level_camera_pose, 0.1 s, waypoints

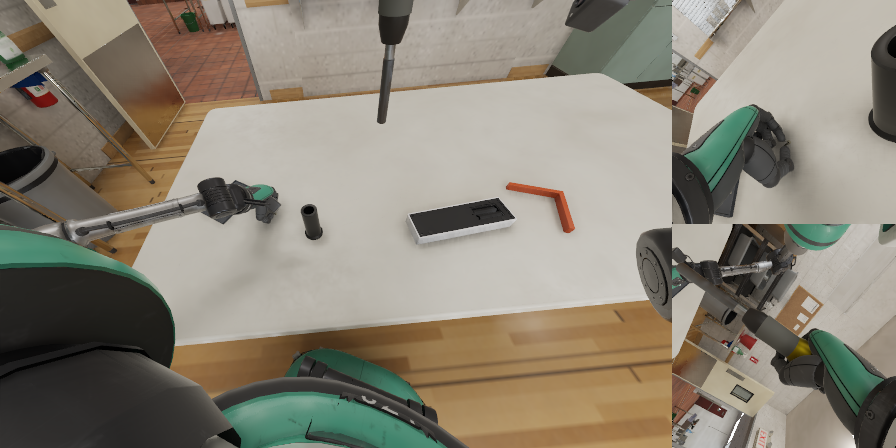R 14 -11 318, -58 11 81, -81 7 -58, 0, tips 36 65 102, 19 35 71, 5 34 70, -9 31 66, -22 30 63. L -210 501 400, 1 100 4, -19 4 -98, 1, tips 17 -35 106, 18 -59 108, 6 -43 74, -10 -40 66, -21 -39 59. Base. Head 20 46. Camera 499, -4 81 58, 100 5 0
R504497330442511581419507442000t500500500i500500500m500500500r500500500l500500500 L448625350501600504481504402001t500500500i500500500m500500500r500500500l500500500 B500500500 E500500

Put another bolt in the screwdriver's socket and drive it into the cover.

R503497329442512580420507441000t498507495i501509486m500510485r499511485l500508482 L448626350501600503483503402000i500499501 E499500
